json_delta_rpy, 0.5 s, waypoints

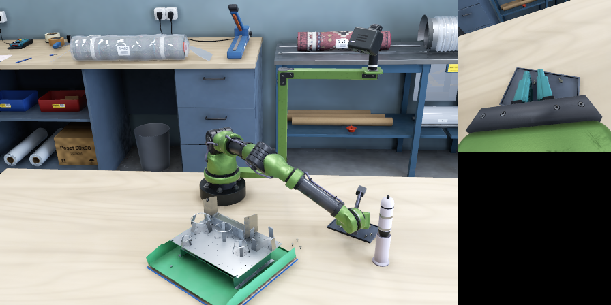R 181 451 32, -85 15 -50, 17 99 0, 15. Camera 1553 246 907, -90 -13 -42, -12 99 -4

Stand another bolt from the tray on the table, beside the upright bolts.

{"arm": {"position": {"x": -1.0, "y": -3.7, "z": -11.7}, "rotation": {"roll": 0.0, "pitch": -0.1, "yaw": 0.5}, "grip": 0.12}}
